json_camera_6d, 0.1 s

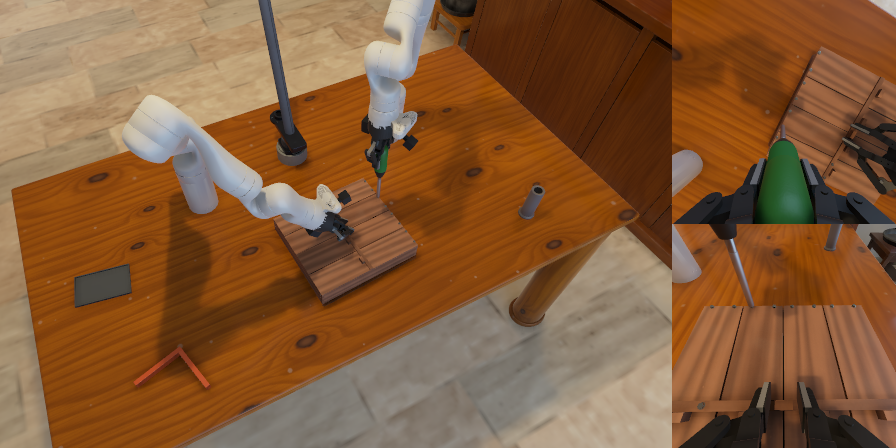R 23 4 1365, 55 18 81, 50 71 -50, 28. L 120 -181 1320, 2 58 82, -55 69 -47, 37. Camera 1966, 1 -58 -82
{"right": {"position": [0.023, 0.004, 1.365], "rotation": [0.668, -0.682, -0.297, 0.501, 0.708, -0.498], "gripper": 0.028}, "left": {"position": [0.120, -0.181, 1.320], "rotation": [0.836, 0.440, -0.329, -0.549, 0.688, -0.474], "gripper": 0.037}}

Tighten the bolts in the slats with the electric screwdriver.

{"right": {"position": [0.023, 0.004, 1.365], "rotation": [0.668, -0.682, -0.298, 0.501, 0.708, -0.498], "gripper": 0.028}, "left": {"position": [0.120, -0.181, 1.320], "rotation": [0.835, 0.440, -0.330, -0.549, 0.689, -0.472], "gripper": 0.000}}
